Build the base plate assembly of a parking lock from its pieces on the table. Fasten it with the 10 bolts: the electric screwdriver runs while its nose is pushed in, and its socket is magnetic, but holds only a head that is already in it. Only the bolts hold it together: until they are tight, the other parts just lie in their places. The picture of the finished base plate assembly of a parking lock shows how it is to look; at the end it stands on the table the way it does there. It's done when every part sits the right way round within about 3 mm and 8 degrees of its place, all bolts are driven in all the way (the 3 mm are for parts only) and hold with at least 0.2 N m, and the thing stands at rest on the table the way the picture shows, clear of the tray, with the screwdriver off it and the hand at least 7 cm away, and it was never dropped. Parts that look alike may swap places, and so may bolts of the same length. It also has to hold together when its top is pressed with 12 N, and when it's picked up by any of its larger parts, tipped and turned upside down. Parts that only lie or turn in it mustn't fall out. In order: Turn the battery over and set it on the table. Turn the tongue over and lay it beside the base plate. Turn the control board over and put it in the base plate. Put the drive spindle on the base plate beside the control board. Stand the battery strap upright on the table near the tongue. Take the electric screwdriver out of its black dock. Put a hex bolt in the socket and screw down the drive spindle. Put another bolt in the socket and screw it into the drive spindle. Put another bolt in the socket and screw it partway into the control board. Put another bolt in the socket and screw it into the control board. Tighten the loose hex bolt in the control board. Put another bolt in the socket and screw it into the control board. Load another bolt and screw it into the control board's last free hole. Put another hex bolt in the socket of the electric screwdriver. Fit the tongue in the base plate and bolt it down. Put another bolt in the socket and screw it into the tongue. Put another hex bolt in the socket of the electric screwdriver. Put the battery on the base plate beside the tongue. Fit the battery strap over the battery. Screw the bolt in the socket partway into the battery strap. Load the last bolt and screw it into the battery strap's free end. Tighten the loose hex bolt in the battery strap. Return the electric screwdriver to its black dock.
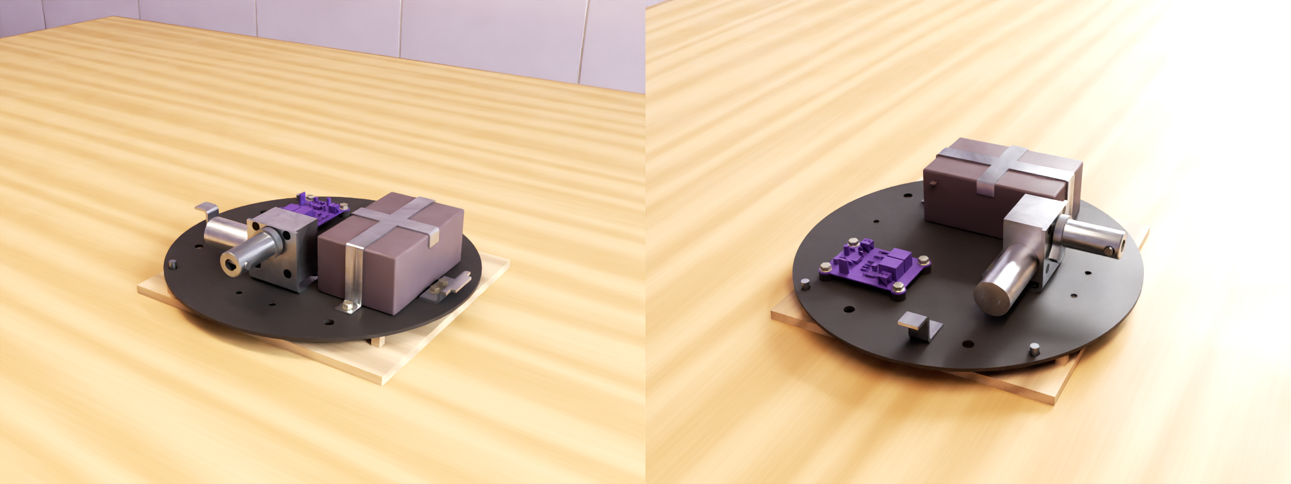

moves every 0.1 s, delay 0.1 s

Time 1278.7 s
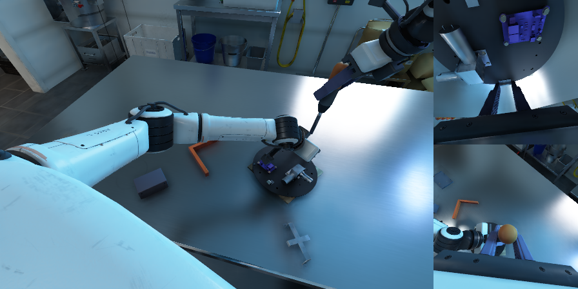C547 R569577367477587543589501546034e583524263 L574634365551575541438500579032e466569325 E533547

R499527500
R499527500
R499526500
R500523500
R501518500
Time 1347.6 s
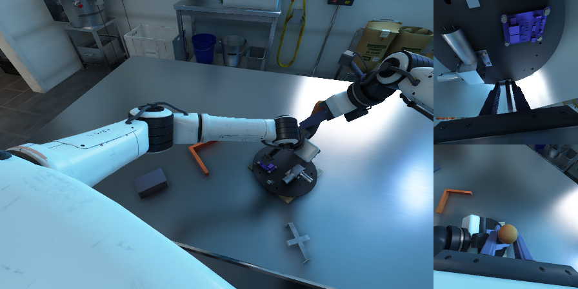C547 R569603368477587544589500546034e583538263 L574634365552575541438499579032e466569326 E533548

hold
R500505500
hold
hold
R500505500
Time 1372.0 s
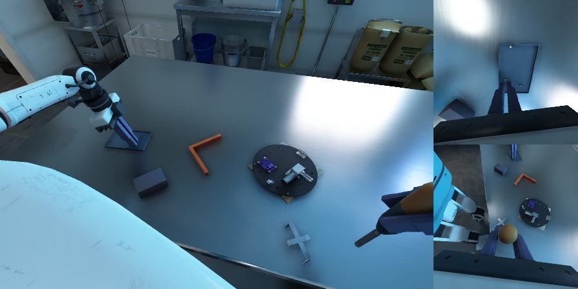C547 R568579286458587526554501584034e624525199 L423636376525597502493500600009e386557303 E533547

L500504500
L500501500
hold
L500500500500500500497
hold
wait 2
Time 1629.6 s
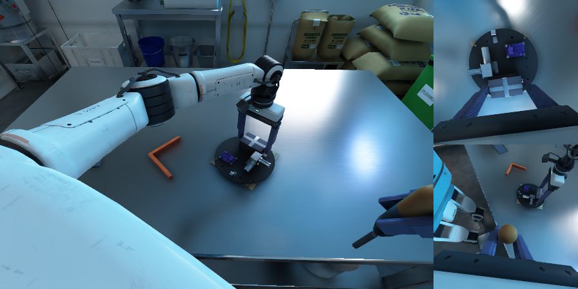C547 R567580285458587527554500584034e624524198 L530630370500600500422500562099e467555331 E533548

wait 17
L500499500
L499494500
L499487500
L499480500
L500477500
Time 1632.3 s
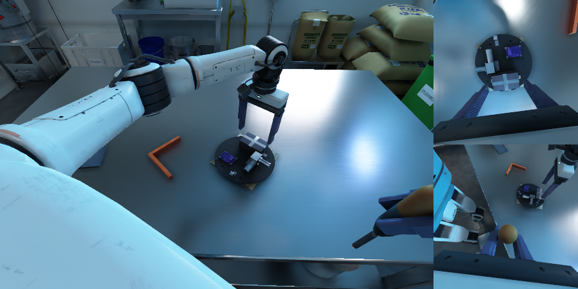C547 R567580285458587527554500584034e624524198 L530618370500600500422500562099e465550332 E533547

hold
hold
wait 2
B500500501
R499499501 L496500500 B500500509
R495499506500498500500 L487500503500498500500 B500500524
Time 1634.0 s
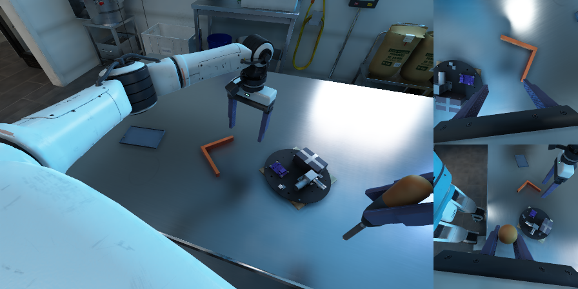C547 R564580288458587525551500586034e624523204 L524618371500600499420500560099e458551334 E533548

R506499493500502500500 L513500497501502500500
R501499498 L504500499
L501500500
hold
hold
hold
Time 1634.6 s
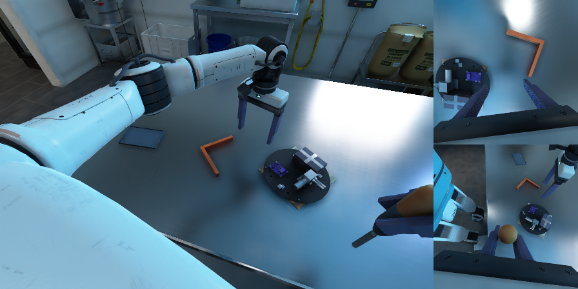C547 R567580286458587527553500585034e624524198 L530618370499600500422500562099e465550332 E533547

hold
hold
hold
hold
hold
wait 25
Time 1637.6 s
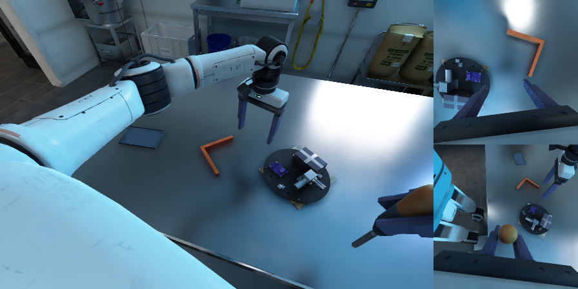C547 R567580286458587527553500585034e624524198 L530618370500600500422500562099e465550332 E533548

hold
hold
hold
hold
hold
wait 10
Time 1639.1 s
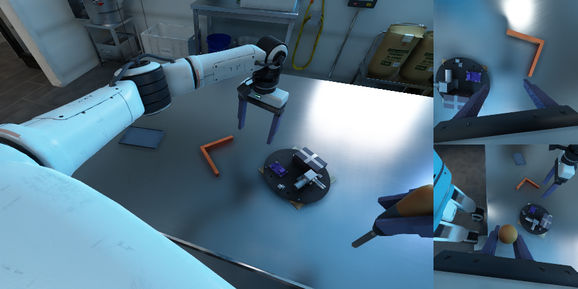C547 R567580286458587527553500585034e624524198 L530618370500600500422500562099e465550332 E533548

hold
hold
hold
hold
hold
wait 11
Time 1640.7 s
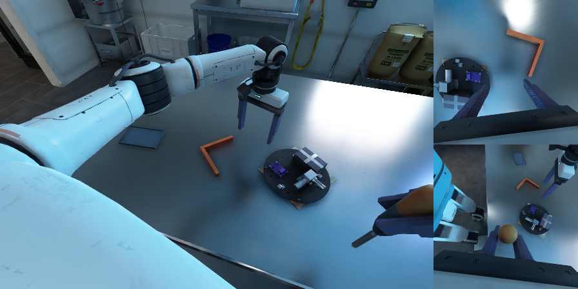C547 R567580286458587527553500585034e624524198 L530618370500600500422500562099e465550332 E533547

hold
hold
hold
hold
hold
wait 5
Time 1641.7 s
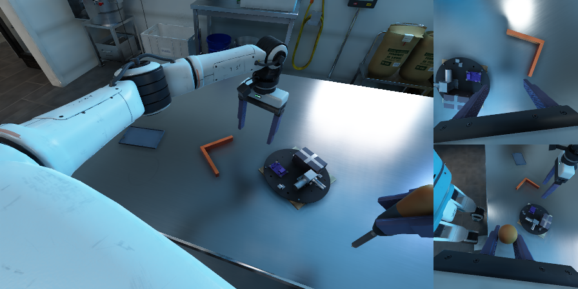C547 R567580286458587527553500585034e624524198 L530618370500600500422500562099e465550332 E533548

hold
hold
hold
hold
hold
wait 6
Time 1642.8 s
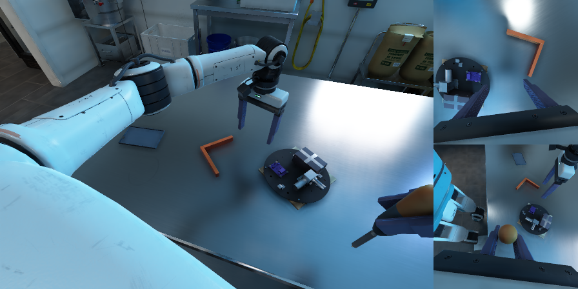C547 R567580286458587527553500585034e624524198 L530618370500600500422500562099e465550332 E533548

hold
hold
hold
hold
hold
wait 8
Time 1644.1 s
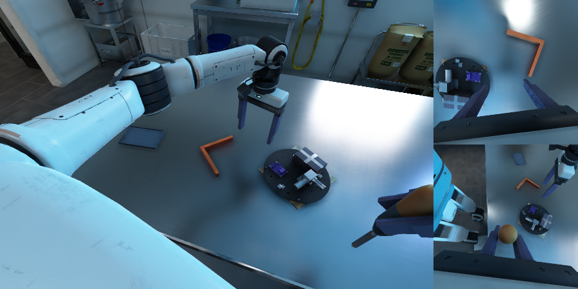C547 R567580286458587527553500585034e624524198 L530618370500600500422500562099e465550332 E533548

hold
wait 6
R500499502 L498500500500499500497
R500499507500501500500 L493500501500497501509
R499500515500503500500 L485500502500493502500
R499500527499505499500 L473501504501488502500
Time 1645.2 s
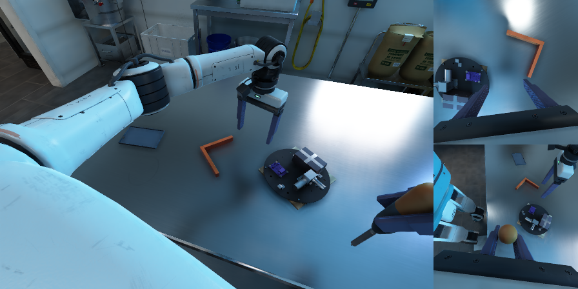C547 R567580287458587527554500584034e624524200 L528618370499600500420499560099e464550333 E533547

R498500537499507499500 L463502505501483503497
R497500545500508499500 L454503507501479504496
R497501550500509499500 L451502508502477505509
R497502553500510499500 L449502509502477505500
R497503553500510499500 L449502509502477505497
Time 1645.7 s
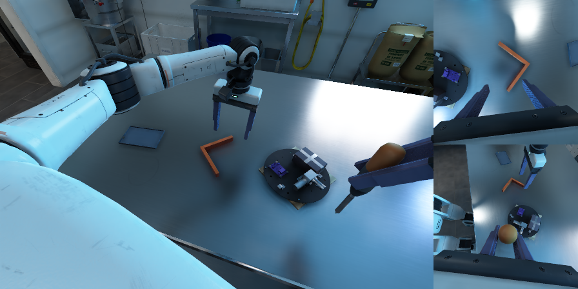C547 R565581308463588530564501577034e620522219 L507619373492600502405492530094e447551335 E533547

R497501552500509499500 L449502509503477505500
R497499551500509499500 L450501508504477505500
R498499550501510499500 L449501505504477504500
R499500550501510499500 L448502504504477504497
R498500550501510499500 L450503506505477505500
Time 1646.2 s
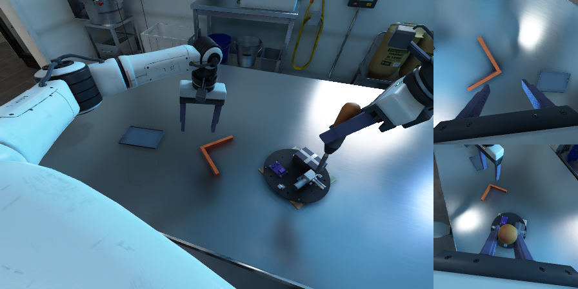C547 R563582337470589535577501564034e607521242 L479620377483599503403484484091e429551333 E533547

R496500550501509499500 L452503507506477505497
R496502549501509499500 L451504508506477504500
R497505544501509499500 L450504510506477504497
R500510535501507499500 L449503510507477504500
R503516523501505499500 L449502508507478504497
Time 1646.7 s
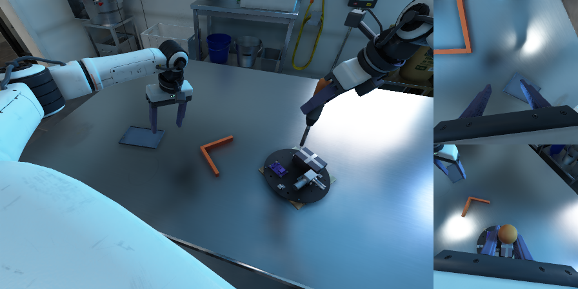C547 R561584364477589539587501550034e584526262 L452622382474596504421481441082e414550328 E533547

R505521510 L450501509508478504500
R505522502501501500500 L452501509509478504497
R504519497 L451501508509478504500
R503514495 L451502507509479503497
R502509495 L455505507509481503500
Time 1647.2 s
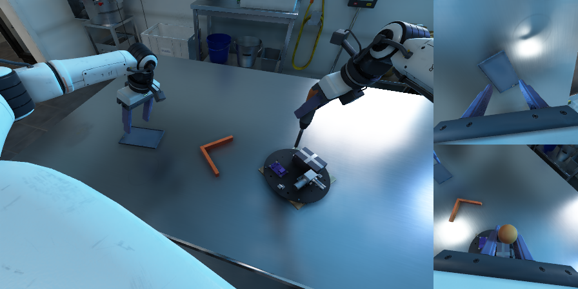C547 R563595369479589541589500546034e576533266 L423623387465593505455488411076e404548323 E533547

R501504497 L463509507508484503497
L474513505505488502500
L483515503503493501497
L492514500
L499510499501500500497
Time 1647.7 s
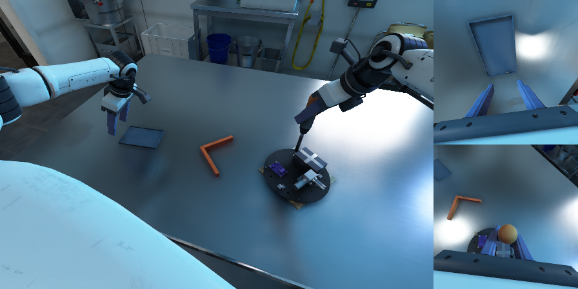C547 R563598368479589541589500546034e579534265 L405629390460591506481498402067e400549320 E533548

L501504499
L500501499500500500497
hold
L500500500500500500497
hold
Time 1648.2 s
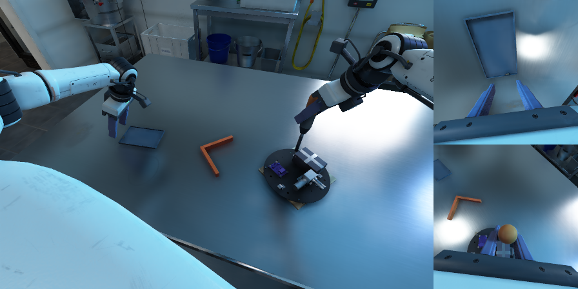C547 R563598368479589541589500546034e579534265 L405632390460591507482499402061e400549320 E533547

L500499500500500500497
hold
L500500500500500500497
hold
L500500500500500500497
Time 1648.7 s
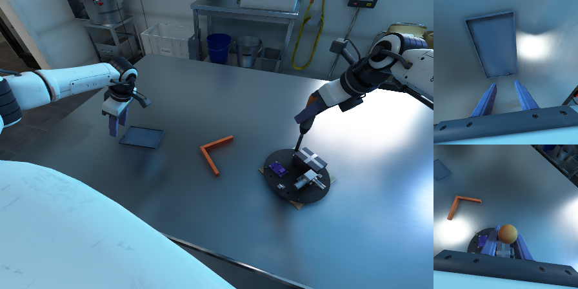C547 R563598368479589541589500546034e579534265 L405632390460591507482499402052e400549320 E533548

hold
L500500499500500500497
hold
L500500500500500500497
hold
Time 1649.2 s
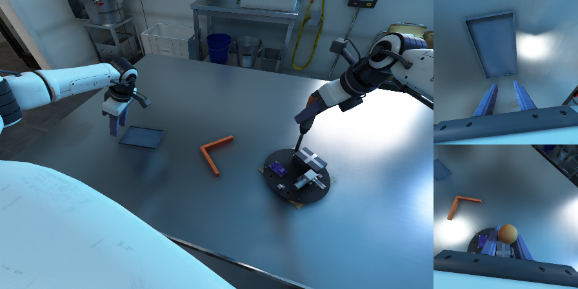C547 R563598368479589541589500546034e579534265 L405632390460591507482499402043e400549320 E533548

L500499500500500500497
hold
L500500500500500500497
L500500500
L500500500500500500497
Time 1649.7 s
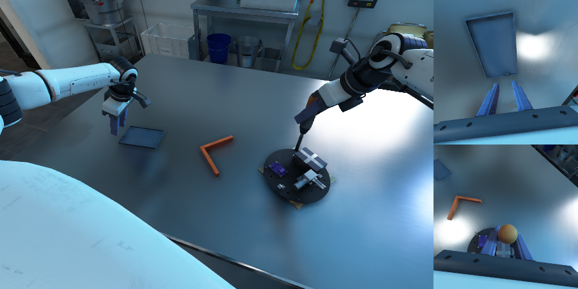C547 R563598368479589541589500546034e579534265 L405632390460591506482499402037e400549320 E533547

hold
L500500500500500500497
hold
L500500500500500500497
hold
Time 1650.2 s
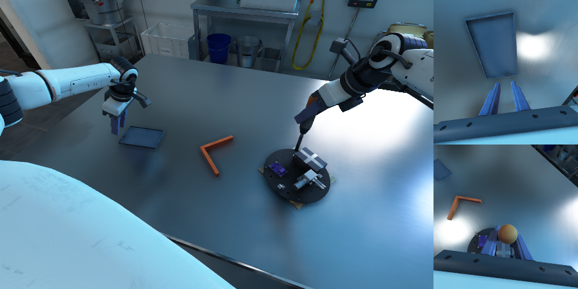C547 R563598368479589541589500546034e579534265 L405632390460591506482499402031e401549320 E533547

L500500499500500500497
hold
L499499500500500500497
hold
L500500500500500500497
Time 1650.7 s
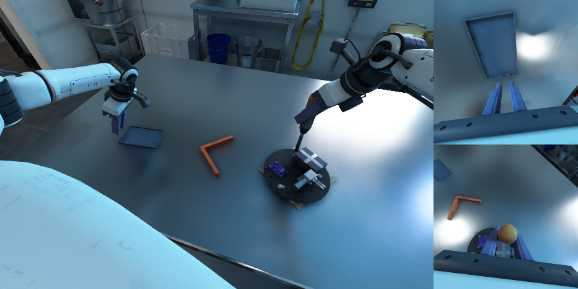C547 R563598368479589541589500546034e579534265 L405632390459591506482499402022e400549320 E533547

hold
L500500500500500500497
hold
L500500500500500500497
hold
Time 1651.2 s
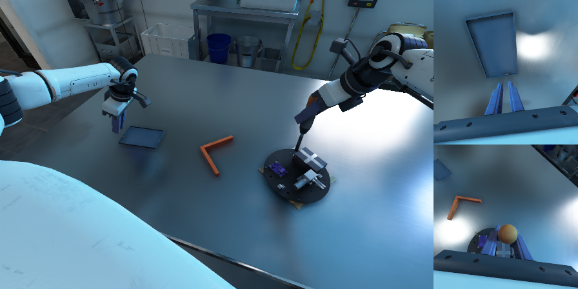C547 R563598368479589541589500546034e579534265 L405632390459591506482499402016e401549320 E533548

L500500499500500500497
hold
hold
hold
hold
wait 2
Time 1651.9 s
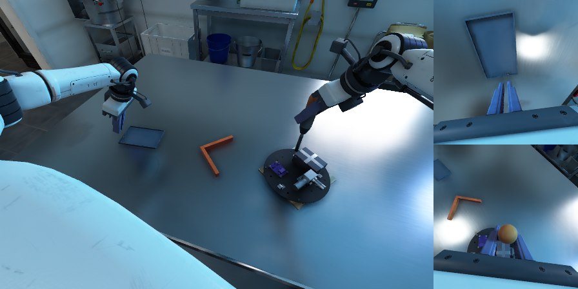C547 R563598368479589541589500546034e579534265 L405632390459591506482499402010e400549320 E533548

hold
hold
hold
hold
hold
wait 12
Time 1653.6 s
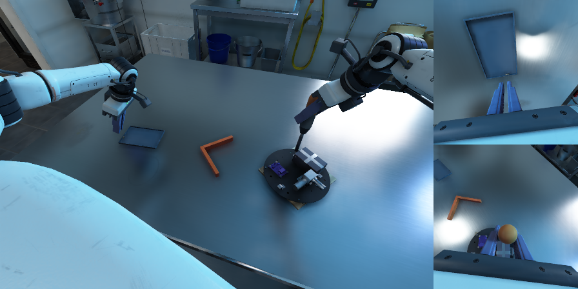C547 R563598368479589541589500546034e579534265 L405632390459591506482499402010e400549320 E533548

hold
hold
hold
hold
hold
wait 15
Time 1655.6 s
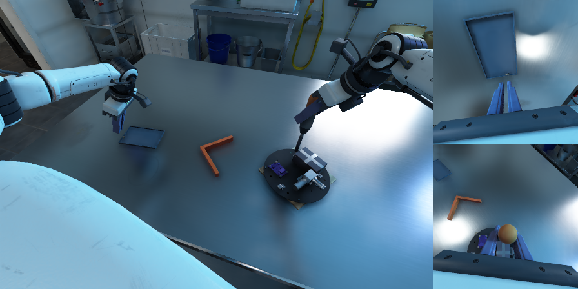C547 R563598368479589541589500546034e579534265 L405632390459591506482499402010e400549320 E533547

hold
hold
hold
hold
hold
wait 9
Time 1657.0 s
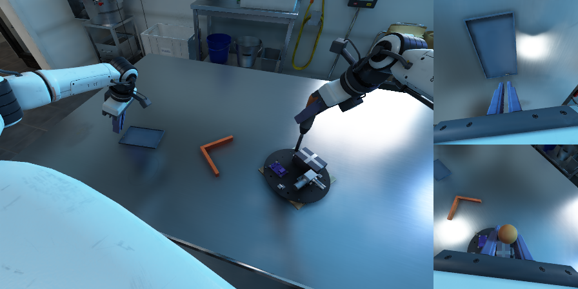C547 R563598368479589541589500546034e579534265 L405632390459591506482499402010e400549320 E533548

hold
hold
hold
hold
hold
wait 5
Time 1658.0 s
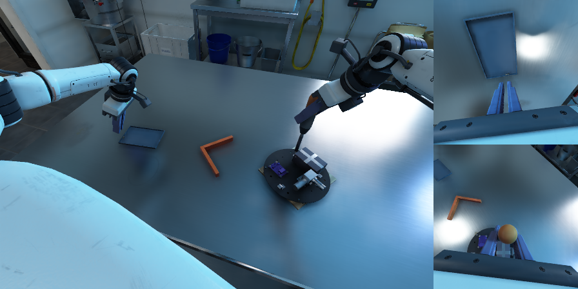C547 R563598368479589541589500546034e579534265 L405632390459591506482499402010e400549320 E533548

hold
hold
hold
hold
hold
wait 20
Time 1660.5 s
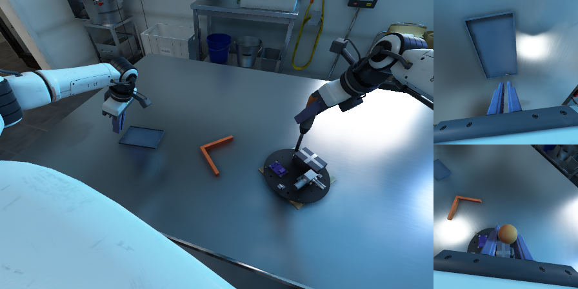C547 R563598368479589541589500546034e579534265 L405632390459591506482499402010e400549320 E533548

hold
hold
hold
hold
hold
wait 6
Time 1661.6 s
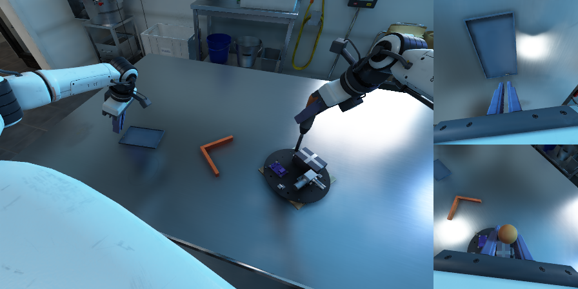C547 R563598368479589541589500546034e579534265 L405632390459591506482499402010e400549320 E533548

hold
hold
hold
hold
hold
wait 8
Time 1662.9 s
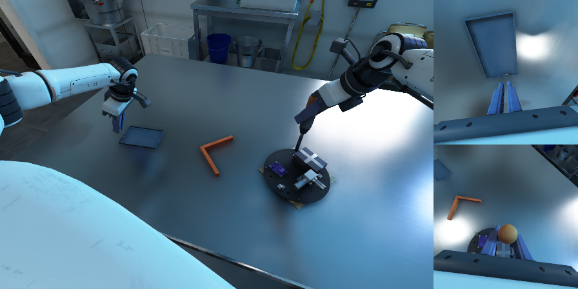C547 R563598368479589541589500546034e579534265 L405632390459591506482499402010e400549320 E533548

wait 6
R500500500
R501501500
R502503499
R502504498
R502504498
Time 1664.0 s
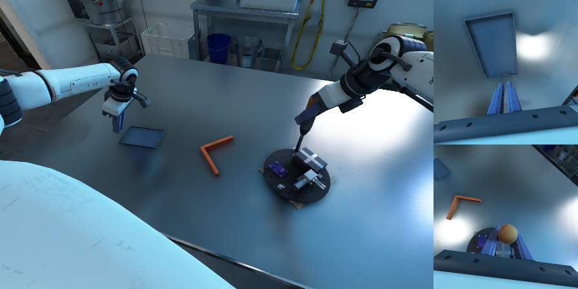C547 R564599368479589541589500546034e579534265 L405632390459591506482499402010e400549320 E533548

R501504499
R501504500
R500504500
R499503500
hold
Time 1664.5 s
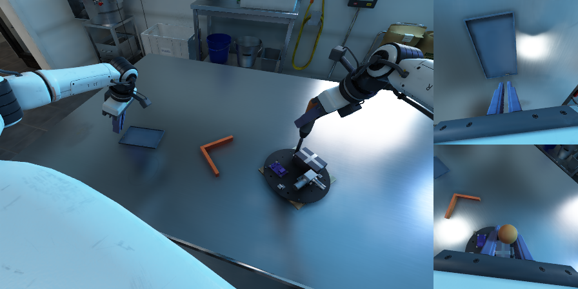C547 R564602368479589541589500546034e579536265 L405632390459591506482499402010e400549320 E533548

R499500500
hold
R500499500
hold
hold
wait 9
